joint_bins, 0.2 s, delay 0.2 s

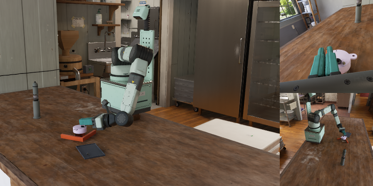R joints -67 78 -21 91 -51 71 -21, 408 155 98, 50 -85 -16, -86 -51 -1, 6. Camera 1214 1442 597, -66 -71 -23, -74 68 1

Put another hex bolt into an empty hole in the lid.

128 129 128 127 128 128 128 15
